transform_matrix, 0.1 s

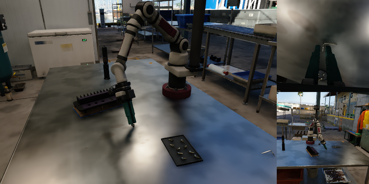R 344 253 23, -10 47 -88, -85 -50 -17, 12. Camera 518 965 480, -25 -88 -40, -96 29 -2
matrix: 0.521 -0.848 -0.099 0.344 -0.728 -0.501 0.468 0.253 -0.446 -0.172 -0.878 0.023; gripper: 0.012

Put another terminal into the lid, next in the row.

matrix: 0.521 -0.848 -0.097 0.344 -0.728 -0.501 0.467 0.253 -0.445 -0.173 -0.879 0.022
